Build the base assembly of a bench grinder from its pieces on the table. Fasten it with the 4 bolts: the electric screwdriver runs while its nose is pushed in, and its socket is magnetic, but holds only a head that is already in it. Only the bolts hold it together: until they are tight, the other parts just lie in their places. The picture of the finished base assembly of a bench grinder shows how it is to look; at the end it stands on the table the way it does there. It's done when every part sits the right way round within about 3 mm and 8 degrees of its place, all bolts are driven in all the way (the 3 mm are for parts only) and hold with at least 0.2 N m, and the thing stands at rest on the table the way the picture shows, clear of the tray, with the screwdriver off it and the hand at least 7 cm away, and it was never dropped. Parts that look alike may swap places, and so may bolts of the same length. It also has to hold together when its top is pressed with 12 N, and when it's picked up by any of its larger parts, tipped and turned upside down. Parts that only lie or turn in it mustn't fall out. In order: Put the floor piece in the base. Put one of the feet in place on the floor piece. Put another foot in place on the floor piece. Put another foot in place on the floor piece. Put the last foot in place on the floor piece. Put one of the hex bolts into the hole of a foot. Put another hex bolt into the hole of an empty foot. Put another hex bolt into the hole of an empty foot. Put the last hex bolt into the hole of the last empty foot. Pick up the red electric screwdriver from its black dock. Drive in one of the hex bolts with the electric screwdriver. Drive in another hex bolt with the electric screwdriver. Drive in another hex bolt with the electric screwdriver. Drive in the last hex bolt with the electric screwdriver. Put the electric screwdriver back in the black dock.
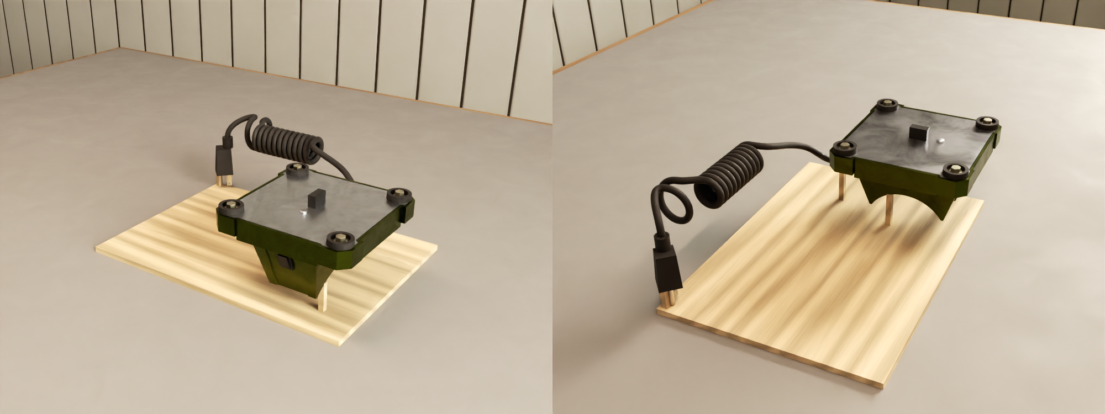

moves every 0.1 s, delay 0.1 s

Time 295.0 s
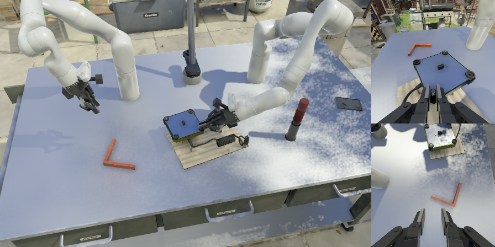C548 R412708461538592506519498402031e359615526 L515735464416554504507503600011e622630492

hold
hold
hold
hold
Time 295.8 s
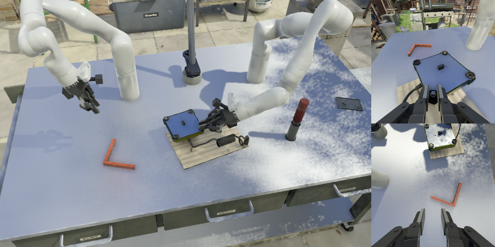C548 R412708461538592506519498402031e359615526 L515735464416554504507503600016e622630492

hold
hold
hold
hold
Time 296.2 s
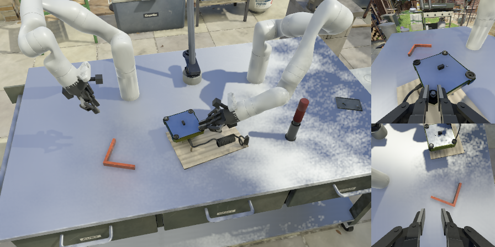C548 R412708461538592506519498402031e359615526 L515735464416554504507503600016e622630492

hold
hold
hold
hold
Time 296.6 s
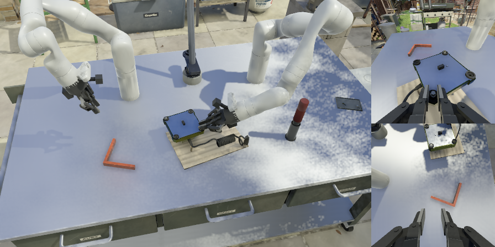C548 R412708461538592506519498402031e359615526 L515735464416554504507503600016e622630492

hold
hold
hold
hold
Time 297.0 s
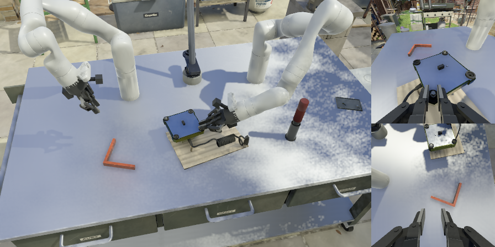C548 R412708461538592506519498402031e359615526 L515735464416554504507503600016e622630492

hold
hold
hold
hold
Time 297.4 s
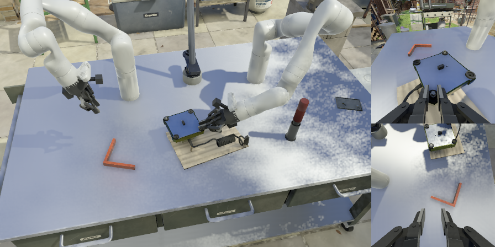C548 R412708461538592506519498402031e359615526 L515735464416554504507503600016e622630492

hold
hold
hold
hold
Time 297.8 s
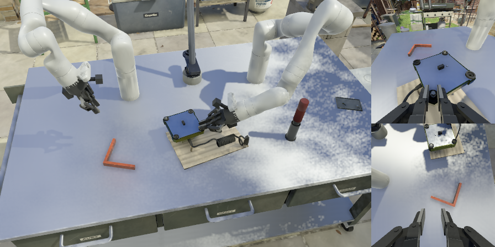C548 R412708461538592506519498402031e359615526 L515735464416554504507503600016e622630492

hold
hold
hold
hold
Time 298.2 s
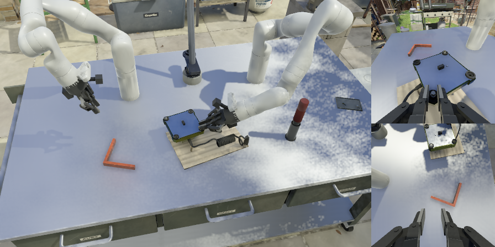C548 R412708461538592506519498402031e359615526 L515735464416554504507503600016e622630492

hold
hold
hold
hold
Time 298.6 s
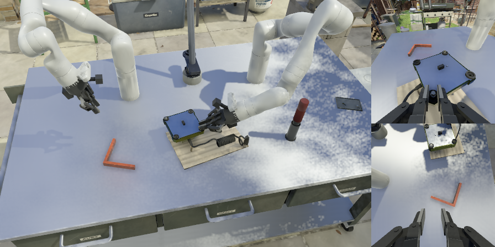C548 R412708461538592506519498402031e359615526 L515735464416554504507503600016e622630492

hold
hold
hold
hold
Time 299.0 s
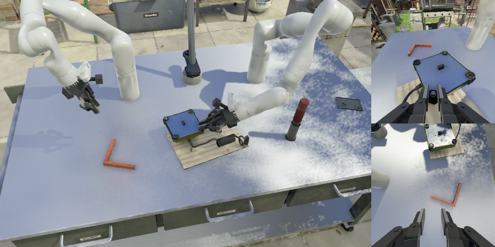C548 R412708461538592506519498402031e359615526 L515735464416554504507503600016e622630492

hold
hold
hold
hold
hold
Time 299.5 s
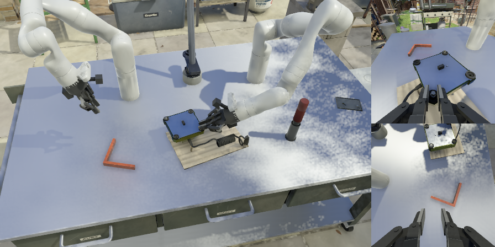C548 R412708461538592506519498402031e359615526 L515735464416554504507503600016e622630492

hold
hold
hold
hold
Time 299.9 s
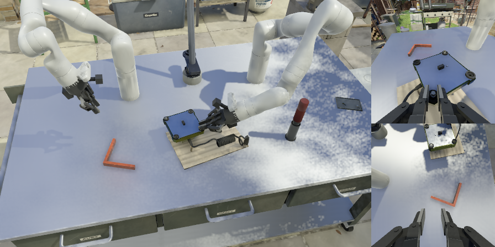C548 R412708461538592506519498402031e359615526 L515735464416554504507503600016e622630492

L500497500
L500493500
L503487500500500499500
L508481502500499497504
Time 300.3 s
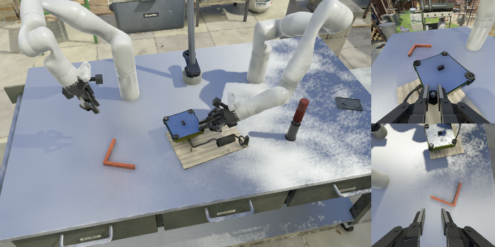C548 R412708461538592506519498402031e359615526 L515733464416554504507503600016e622628494

L516476504500497493500
L526472508500495490500
L535471511500494487500
L543475512501493484500
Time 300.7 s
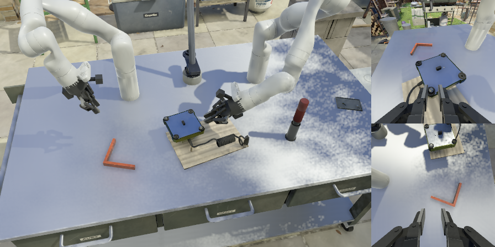C548 R412708461538592506519498402031e359616526 L524723466422563500502502600020e617609511

L546479514501492482500
L547483514502492482500
L548486514502492482500
L549489514503493482500
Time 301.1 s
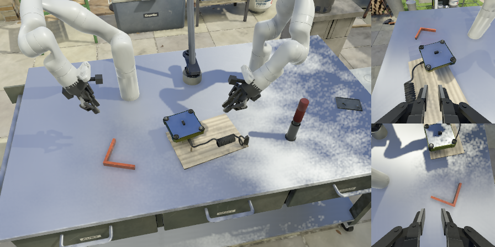C548 R412708461538592506519498402031e359616526 L543715472440580493490502599020e607594535

L549491514504493482500
L550492515504492482500
L548492515504491483500
L544493514505489485500
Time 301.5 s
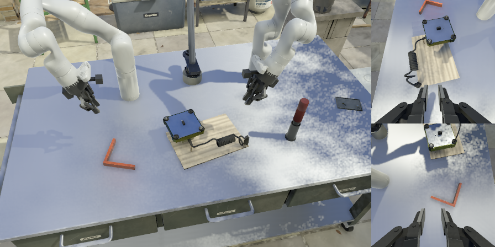C548 R412708461538592506519498402031e359615526 L565711478463592490479501598020e600589550

L539496512506487487500
L533498510505486488500
L528499509505485490500
L526498508505484491500
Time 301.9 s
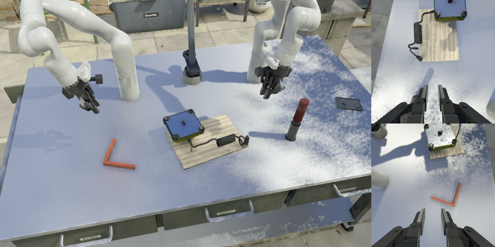C548 R412708461538592506519498402031e359615526 L581709483481598492460500592020e597588556

L525499508505483492500
L523498507504482492500
L522499507504482494500
L519500507504482495500
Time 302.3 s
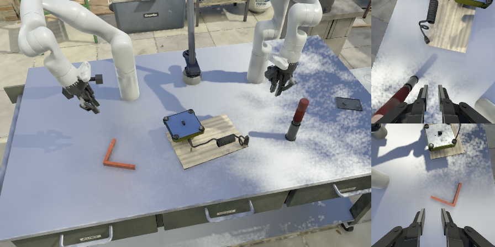C548 R412708461538592506519498402031e359615526 L591709486493600495438500578020e596587557

L519502506504482497500
L517502505504482498500
L517501506504481498500
L516501506503481498500
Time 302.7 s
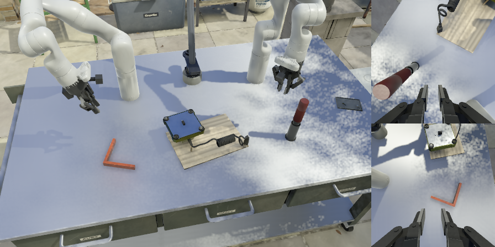C548 R412708461538592506519498402031e359615526 L598709489498600499419499559020e597588556

L516501506503481498500
L517501506503481498500
L517501505503481498500
L517501505503481498500
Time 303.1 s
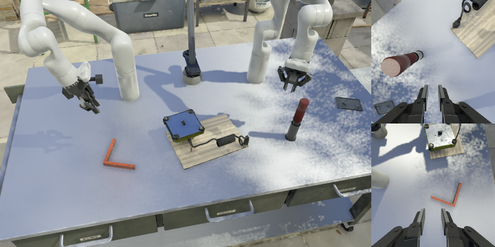C548 R412708461538592506519498402031e359615526 L605709491500600504406499534020e597588555

L515501506502481499500
L515501505501481499500
L516502505501481500500
L517502505501481500500
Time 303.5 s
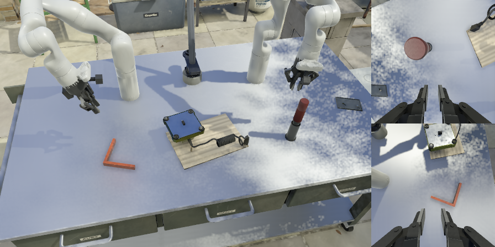C548 R412708461538592506519498402031e359615526 L611710493500600506400500506020e598588553

L517502506501481500500
L516502505500481500500
L516502506500481500500
L517502506500481500500
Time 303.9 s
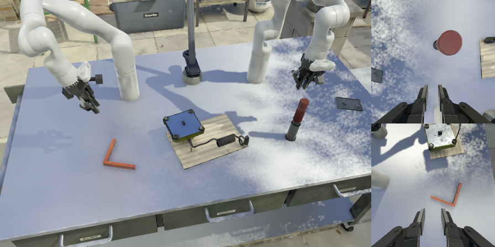C548 R412708461538592506519498402031e359615526 L618711494498600507403500478020e599588553

L517502506500481499500
L517502505500481499500
L517502505500481500500
L517502505500481500500
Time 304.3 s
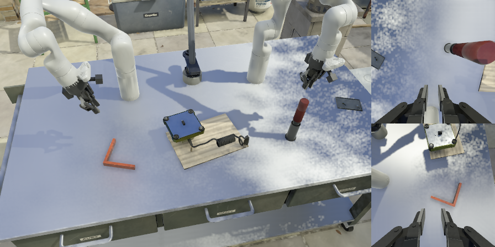C548 R412708461538592506519498402031e359615526 L626711496497600506413500451020e600589552

L517503505500481500500
L516504505500481500500
L516504505500481500500
L516503505500481500500
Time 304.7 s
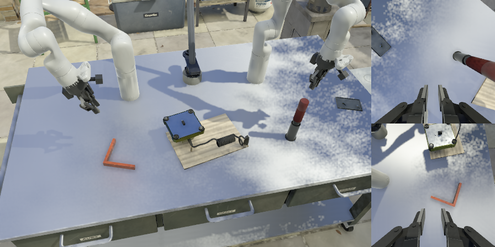C548 R412708461538592506519498402031e359615526 L633713498495600505430500429020e602589550

L512502504500486500500
L505501502
hold
hold
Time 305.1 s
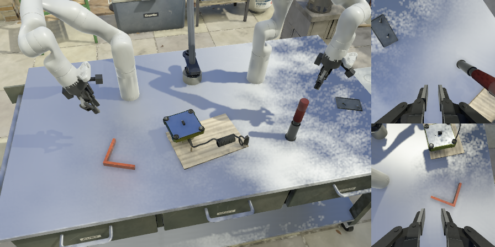C548 R412708461538592506519498402031e359615526 L637714499494600504442500418020e602589549

hold
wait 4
L501500500500498500500
L507501501500492500500
L513502503500485500500
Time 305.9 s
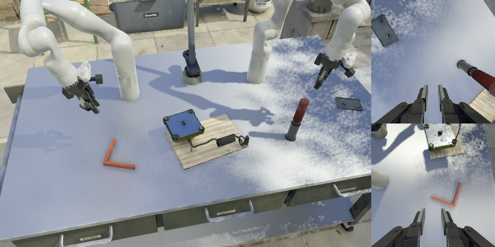C548 R412708461538592506519498402031e359615526 L637714499494600504444500417020e603589549

L516503505500481500500
L515503505500480500500
L515504505500481500500
L516504505500481500500
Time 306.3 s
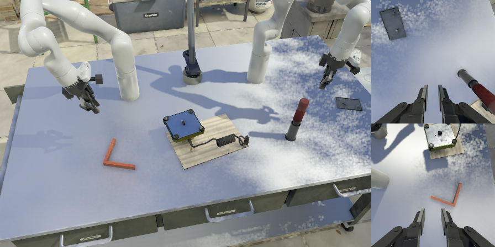C548 R412708461538592506519498402031e359615526 L644715500493600503468500405020e605590547

L516505505500481500500
L516505506500481500500
L516505506500481500500
L517505506500480499500
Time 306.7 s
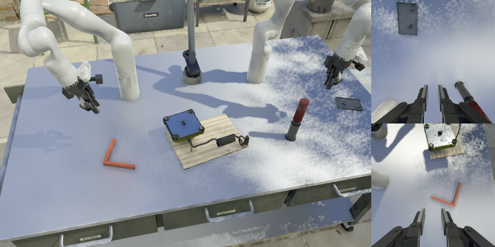C548 R412708461538592506519498402031e359615526 L651717502492600501496500400020e607591545

L516505505500481499500
L515505505500481500500
L516505505500481500500
L516505505500481500500
